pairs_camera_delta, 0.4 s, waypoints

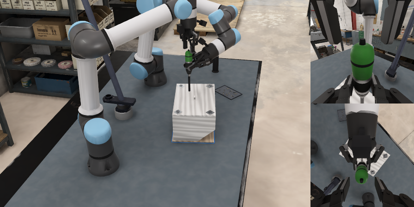R 159 -270 1737, 6 85 53, 47 44 -76, 56. L 170 -188 1793, -82 54 -18, -47 -44 77, 35. Camera 1143, -6 -85 -53

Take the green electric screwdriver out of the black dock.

R: position x=+2 y=+40 z=+27 rotation rx=+0.0 ry=+0.1 rz=-0.1 | L: position x=+0 y=+0 z=+0 grip=-10
